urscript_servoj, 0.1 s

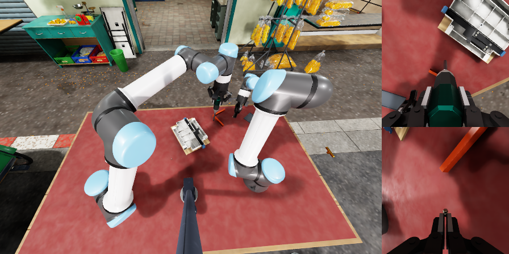R joints -17 22 102 87 84 86, 516 -389 91, -52 28 -80, 80 -17 -58, 2. L joints 47 32 53 85 90 17, 442 -195 321, -1 -1 -100, 50 87 -2, 33. Camera -89 -5 852, 56 -4 -83, -6 -100 0
servoj([-0.2936, 0.3794, 1.7722, 1.5255, 1.4579, 1.5064]) # right
rq_move(250) # right
servoj([0.8272, 0.5502, 0.9295, 1.4770, 1.5674, 0.3024]) # left
rq_move(156) # left

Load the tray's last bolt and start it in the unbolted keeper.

servoj([-0.2780, 0.4059, 1.7441, 1.4602, 1.4211, 1.3641]) # right
rq_move(255) # right
servoj([0.8270, 0.5501, 0.9271, 1.4748, 1.5669, 0.3023]) # left
rq_move(255) # left
